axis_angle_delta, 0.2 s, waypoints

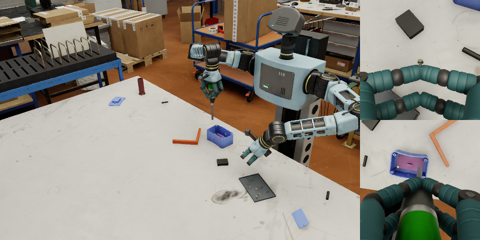R 417 -138 260, 0 0 -100, 18 -98 0, 0, tips 21 -4 126, 19 8 128, -19 11 129, -19 -13 130. L 465 137 65, 12 -56 -82, -97 -25 2, 0, tips 19 5 108, 19 -4 108, -19 -5 108, -19 6 108. Base. Camera 1330 863 929, -50 -70 -51, -79 61 -6

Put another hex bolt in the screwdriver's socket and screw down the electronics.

right position: 0.1 0.4 0.1; rotation: 0.53 0.84 -0.11 0.4; thumb: -0.3 1.3 -0.8; index: 0.0 -2.9 -2.0; middle: 0.0 -3.1 -2.1; ring: 0.0 3.4 -2.3
left position: -1.6 -4.3 1.6; rotation: -0.96 -0.24 -0.16 13.7; thumb: 0.0 -0.5 -0.3; index: 0.0 0.6 -0.5; middle: 0.0 0.9 -0.7; ring: 0.0 -0.7 -0.6
base: 0.0 0.0 0.0
